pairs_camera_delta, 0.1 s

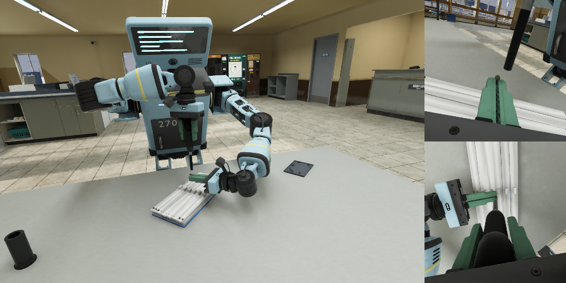R -84 -17 746, 4 95 31, -93 -8 36, 34. L -74 138 788, -90 -1 44, 42 -31 85, 2. Base. Camera 474, -4 -95 -32

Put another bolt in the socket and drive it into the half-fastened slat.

R: position x=+0 y=-1 z=-1 rotation rx=+0.0 ry=+0.0 rz=-0.1 grip=-34 | L: position x=+0 y=+0 z=+0 grip=-2
